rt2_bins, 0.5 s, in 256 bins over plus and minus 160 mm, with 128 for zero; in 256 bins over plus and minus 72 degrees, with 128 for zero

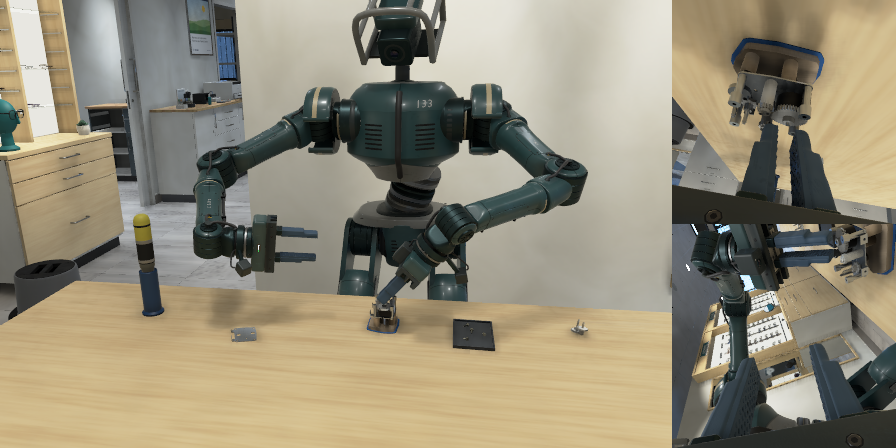R 473 -152 165, -28 95 -11, -6 -13 -99, 41. L 499 5 74, -7 -64 -76, 100 -10 -1, 12. Base. Camera 1529 118 530, -94 -19 -28, -19 98 -3

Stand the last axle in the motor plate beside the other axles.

0 128 128 128 128 128 128 159 129 133 148 128 128 128 190 128 128 128
